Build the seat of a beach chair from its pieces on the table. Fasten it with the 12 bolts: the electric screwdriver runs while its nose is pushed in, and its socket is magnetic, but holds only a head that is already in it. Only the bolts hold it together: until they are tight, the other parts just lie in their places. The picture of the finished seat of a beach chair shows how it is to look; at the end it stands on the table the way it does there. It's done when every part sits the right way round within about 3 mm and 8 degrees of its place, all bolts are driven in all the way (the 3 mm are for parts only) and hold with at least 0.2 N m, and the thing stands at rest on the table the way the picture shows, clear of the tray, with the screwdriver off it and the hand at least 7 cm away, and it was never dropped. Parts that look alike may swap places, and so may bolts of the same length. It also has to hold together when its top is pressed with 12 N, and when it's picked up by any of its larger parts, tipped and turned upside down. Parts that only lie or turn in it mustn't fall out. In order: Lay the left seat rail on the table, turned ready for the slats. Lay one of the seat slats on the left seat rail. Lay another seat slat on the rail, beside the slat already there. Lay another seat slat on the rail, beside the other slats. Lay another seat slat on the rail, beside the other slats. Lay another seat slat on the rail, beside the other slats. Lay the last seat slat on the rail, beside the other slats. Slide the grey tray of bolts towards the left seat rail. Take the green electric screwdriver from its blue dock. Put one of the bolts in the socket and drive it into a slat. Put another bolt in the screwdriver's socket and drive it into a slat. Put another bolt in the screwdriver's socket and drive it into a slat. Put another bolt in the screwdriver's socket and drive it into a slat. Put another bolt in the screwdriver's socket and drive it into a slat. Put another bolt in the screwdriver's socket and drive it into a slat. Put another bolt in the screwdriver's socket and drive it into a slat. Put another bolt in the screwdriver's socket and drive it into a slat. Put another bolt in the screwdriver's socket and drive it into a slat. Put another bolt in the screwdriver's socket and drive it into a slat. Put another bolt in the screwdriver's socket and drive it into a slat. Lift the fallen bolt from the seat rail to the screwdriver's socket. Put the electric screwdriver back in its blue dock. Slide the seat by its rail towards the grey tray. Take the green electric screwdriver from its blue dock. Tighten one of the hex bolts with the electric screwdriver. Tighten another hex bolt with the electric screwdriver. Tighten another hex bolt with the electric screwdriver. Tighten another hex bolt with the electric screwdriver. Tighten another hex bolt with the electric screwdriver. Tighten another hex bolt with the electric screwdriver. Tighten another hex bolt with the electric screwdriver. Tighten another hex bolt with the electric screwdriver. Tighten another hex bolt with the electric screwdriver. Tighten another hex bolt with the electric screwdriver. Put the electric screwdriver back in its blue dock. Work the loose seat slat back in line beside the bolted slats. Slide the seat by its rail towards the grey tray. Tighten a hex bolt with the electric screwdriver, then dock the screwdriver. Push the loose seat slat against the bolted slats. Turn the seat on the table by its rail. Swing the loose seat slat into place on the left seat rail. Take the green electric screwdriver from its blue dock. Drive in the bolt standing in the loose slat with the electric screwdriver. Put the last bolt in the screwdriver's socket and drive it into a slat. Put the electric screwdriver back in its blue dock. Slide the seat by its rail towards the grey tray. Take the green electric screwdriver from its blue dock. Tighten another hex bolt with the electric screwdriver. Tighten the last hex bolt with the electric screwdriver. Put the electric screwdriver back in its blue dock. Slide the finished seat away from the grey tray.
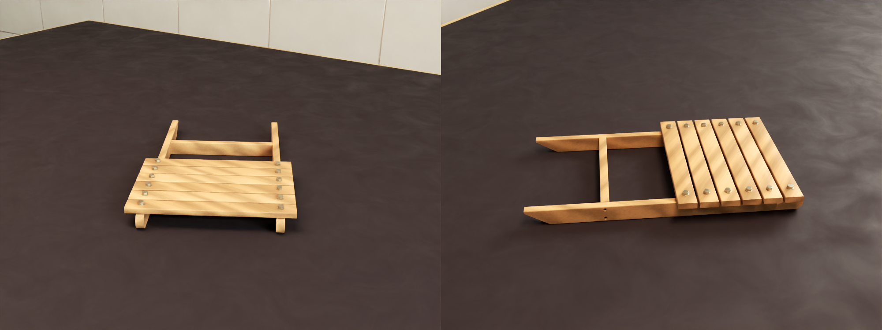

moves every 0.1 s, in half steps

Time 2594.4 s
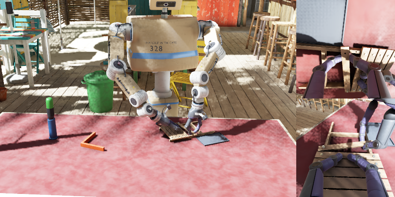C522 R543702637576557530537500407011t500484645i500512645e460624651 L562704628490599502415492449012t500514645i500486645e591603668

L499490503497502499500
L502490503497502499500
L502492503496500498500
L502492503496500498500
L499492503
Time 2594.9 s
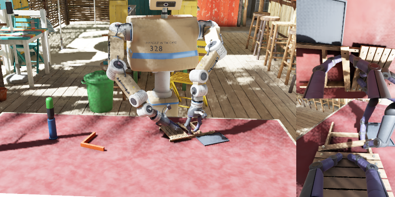C522 R543702637576557530536500407011t500484645i500512645e460624651 L562703628491600499414492450012t500514645i500486645e592601668

L499492503497502499500
L499492503
L502492503497500499500
L500492504497500499500
hold
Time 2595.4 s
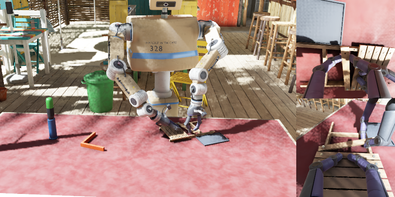C522 R543702637576557530536500407011t500484645i500512645e460624651 L561701628492600497414491450012t500514645i500486645e594599667

hold
hold
hold
hold
hold
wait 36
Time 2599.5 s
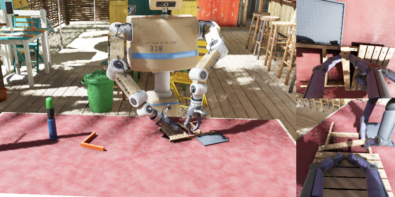C522 R543702637576557530537500407011t500484645i500512645e460624651 L561701628492600497414491450012t500514645i500486645e594599667

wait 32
Lt500477488
Li500537476
hold
hold
hold
hold
hold
hold
hold
hold
hold
hold
hold
hold
hold
hold
hold
hold
hold
hold
hold
hold
hold
hold
L499496503499500498500
L499494503
L499492503497502499500
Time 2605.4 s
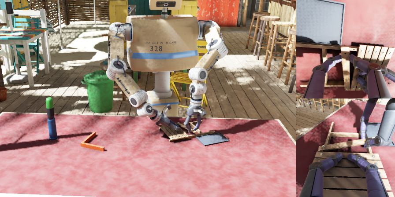C522 R543702637576557530537500407011t500484645i500512645e460624651 L561701628493600496413492451012t500514645i500486645e594599667

L500492504497502499500
L500492504
R499508503 L502490503499500498500
L502490503496500498500
R499510503t500498501 L499490503t500476488
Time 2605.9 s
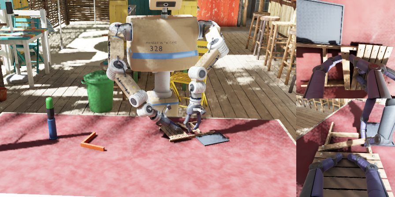C522 R543702636576557530537500407011t500484645i500512645e460624651 L561700628494600494413491452012t500514645i500486645e595598667

L499490503
L499490503499502498500
L500488504496502498500
L500488504
L500488504
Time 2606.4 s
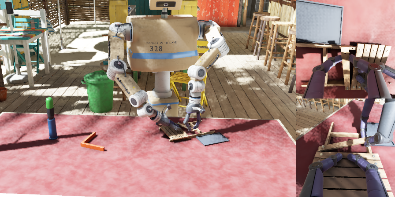C522 R543702636576557530537500407011t500484645i500512645e460624651 L561699629495600492412492452012t500514645i500486645e595597667

hold
hold
hold
hold
L501496502
hold
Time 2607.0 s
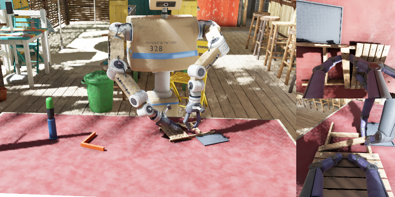C522 R543702636576557530537500407011t500484645i500512645e460624651 L561698629495600492412492452012t500514645i500486645e595596667

hold
hold
hold
hold
hold
hold
hold
hold
hold
hold
Li500537477
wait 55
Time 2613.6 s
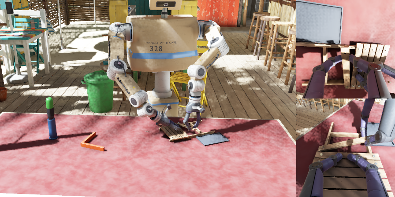C522 R543702636576557530537500407011t500484645i500512645e460624651 L561698629495600492412492452012t500514645i500486645e595596667

hold
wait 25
L502496503499500498500
L500494504497500499500
L500492504497500499500
L500490504497500499500
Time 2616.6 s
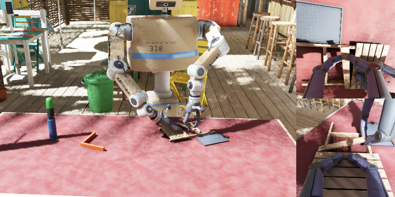C522 R543702636576557530537500407011t500484645i500512645e460624651 L561698629495599491412491453012t500514645i500486645e596596667

R498510504 L500490504i500536477
L500490504496500498500
L500490504
L500490504
L500488504499500498500
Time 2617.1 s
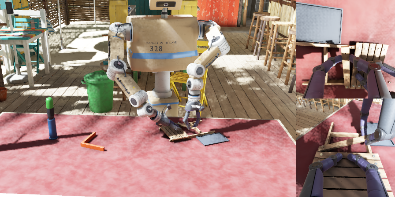C522 R543702636576557530537500407011t500484645i500512645e460624651 L560697629497599488412492453012t500514645i500486645e596595667

L500488504496502498500
hold
L501496502
hold
hold
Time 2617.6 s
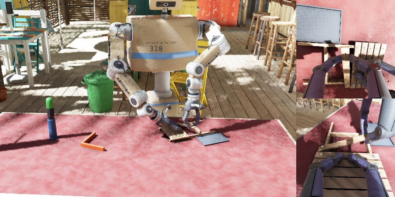C522 R543702636576557530537500407011t500484645i500512645e460624651 L560696629498599487412492454012t500514645i500486645e596594667

hold
hold
hold
hold
hold
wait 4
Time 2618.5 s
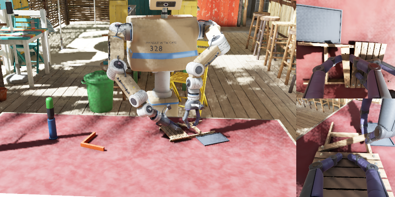C522 R543702636576557530537500407011t500484645i500512645e460624651 L560696629498599487412492454012t500514645i500486645e596594667

hold
hold
hold
hold
hold
hold
hold
hold
Li500536478
hold
hold
hold
hold
hold
Lt500475487
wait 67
Li500535479
hold
hold
L501494502
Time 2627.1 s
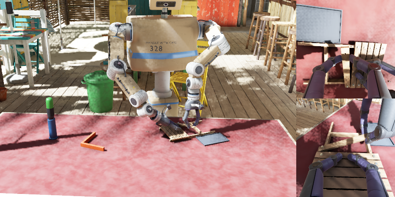C522 R543702636576557530537500407012t500484645i500512645e460624651 L560696629498599487412492454012t500514645i500486645e596594667

L499492503497500499500
L499492503
L499492503497502499500
L499494503497502499500
L499494503496502498500
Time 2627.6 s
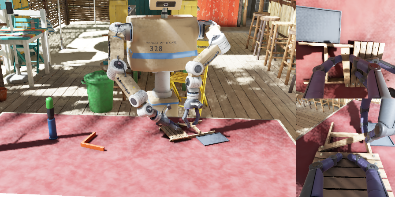C522 R543702636576557530537500407012t500484645i500512645e460624651 L560694629498599485411492455012t500514645i500486645e596592666

L499494503
L498492504
L498492504497502499500
L498492504
hold
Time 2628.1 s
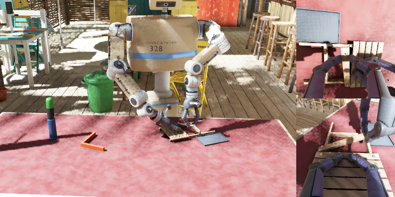C522 R543702636576557530537500407012t500484645i500512645e460624651 L559694630500598483411492456012t500514645i500486645e596592666

hold
hold
hold
hold
hold
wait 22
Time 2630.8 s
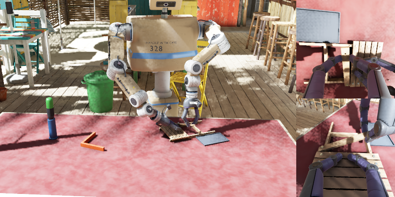C522 R543702636576557530537500407012t500484645i500512645e460624651 L559693630500599483411492456012t500514645i500486645e596592666

hold
hold
hold
hold
hold
Lt500475486
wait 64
L500494504497500499500
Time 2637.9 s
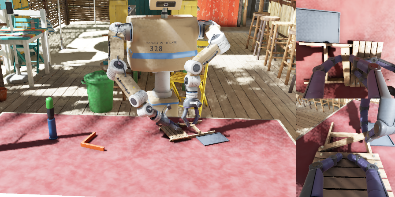C522 R543702636576557530537500407012t500484645i500512645e460624651 L559693630500598483411492456012t500514645i500486645e596592666

L500492504
L500490504497502499500
L499490503497502499500
L498490504496500498500
L499490505
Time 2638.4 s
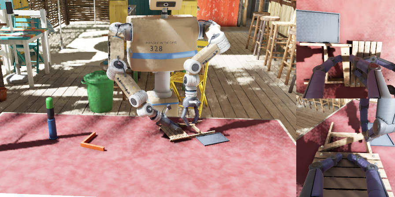C522 R543702636576557530537500407012t500484645i500512645e460624651 L559692630501598480410492457012t500514645i500486645e595591666

L500490504
hold
hold
hold
hold
hold
hold
hold
hold
hold
hold
hold
hold
hold
Lt500475487
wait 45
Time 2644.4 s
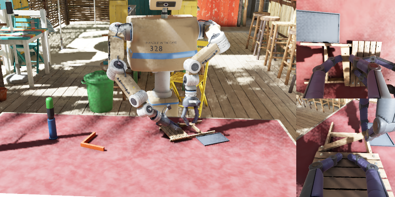C522 R543702636576557530537500407012t500484645i500512645e460624651 L559692630501598480410492457012t500514645i500486645e595590666

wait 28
Li500536478
hold
hold
hold
hold
hold
L501496502501500502500
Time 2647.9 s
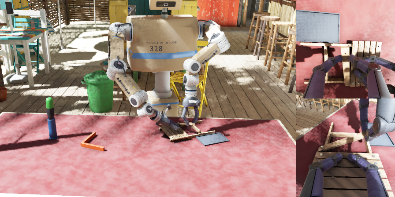C522 R543702636576557530537500407012t500484645i500512645e460624651 L559692630501598480410492457012t500514645i500486645e595590666

L502500499504500502500
L504504500504500502500
L504504500504500502500
L504506500506500503500
L503508498506498503500
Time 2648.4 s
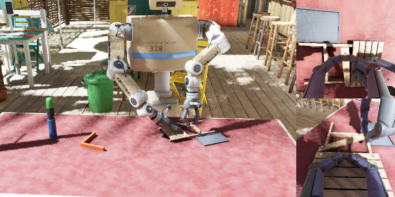C522 R543702637576557530537500407012t500484645i500512645e460624651 L559694629499599485410492456012t500514645i500486645e596592666

L503508498504498502500
L504506500504500502500
L504506500504500502500
L506508499504498502500
L504508500504498502500
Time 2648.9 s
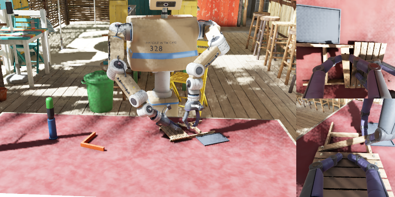C522 R543702636576557530537500407012t500484645i500512645e460624651 L560697629497599488411492455012t500514645i500486645e595594667

L504508500506500503500
L503508498506500503500
L502508499
L502506499504498502500
L503506501504498502500
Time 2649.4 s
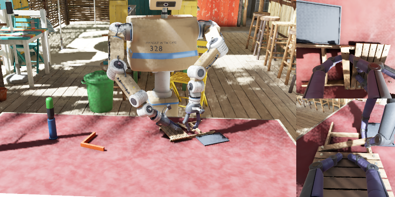C522 R543702636576557530537500407012t500484645i500512645e460624651 L560699628494600493412492454012t500514645i500486645e594597667

L503508501505500504500
L502508499505500504500
L503506501504498502500
L504506500504498502500
L505506501504500502500
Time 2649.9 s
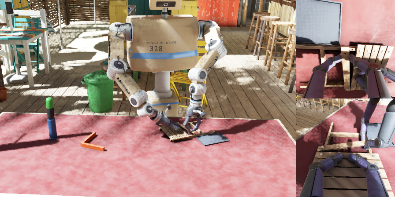C522 R543702636576557530537500407012t500484645i500512645e460624651 L560702628491600498412491453012t500514645i500486645e592600667

L505508501504500502500
L503508501504498502500
L503506501504498502500
L503504501
hold
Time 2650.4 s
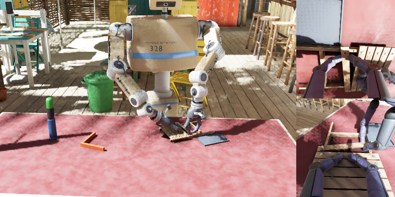C522 R543702636576557530537500407012t500484645i500512645e460624651 L561704628490599501413491452012t500514645i500486645e590602668

L501498502500500500500
hold
hold
hold
hold
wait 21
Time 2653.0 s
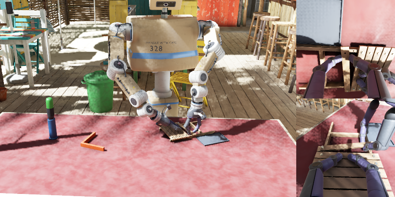C522 R543702636576557530537500407012t500484645i500512645e460624651 L561704628490599501413491452012t500514645i500486645e590603668

hold
hold
hold
hold
hold
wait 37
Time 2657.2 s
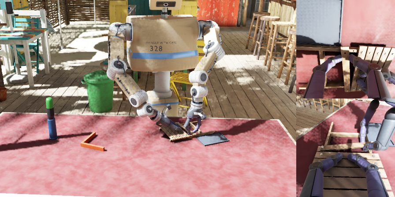C522 R543702636576557530537500407012t500484645i500512645e460624651 L561704628490599501413491452012t500514645i500486645e590603668

hold
hold
hold
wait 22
R497512502
L501496502500502500500
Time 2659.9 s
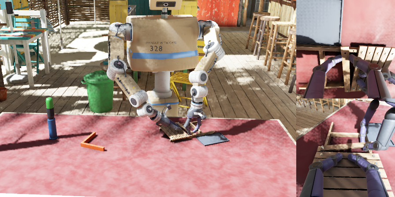C522 R543702636576557530537500407012t500484645i500512645e460624651 L561704628490599501413491452012t500514645i500486645e590603668

L500496500500504500500
L499496498499504498500
L499496498497504499500
L499496498497504499500
L500496500
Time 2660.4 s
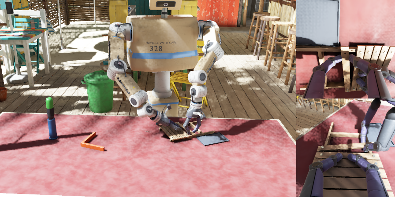C522 R543702636577557530537500407012t500484645i500512645e461624651 L560704628490599501411491454012t500514645i500486645e589602668

hold
hold
hold
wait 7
L502498499
L503498498
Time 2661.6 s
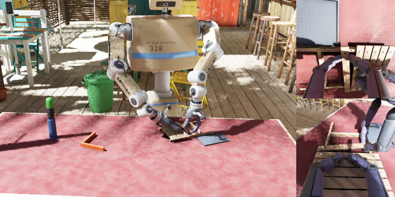C522 R543702636577557530537500407012t500484645i500512645e461624651 L560703627490600501411492455012t500514645i500486645e588602668

hold
L505496497
hold
hold
L507496496
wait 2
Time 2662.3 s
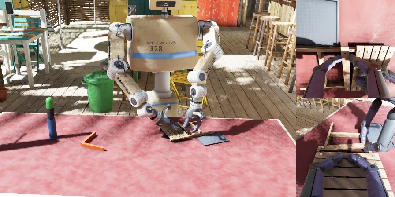C522 R543702636577557530537500407012t500484645i500512645e461624651 L560703627490599501411492455012t500514645i500486645e588603668

hold
hold
hold
hold
hold
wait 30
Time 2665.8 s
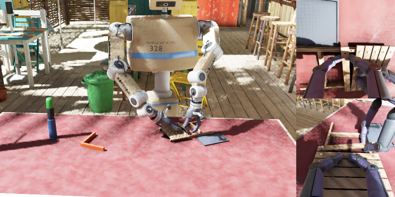C522 R543702636577557530537500407012t500484645i500512645e461624651 L560703627490599501411492455012t500514645i500486645e588603668

hold
hold
hold
hold
hold
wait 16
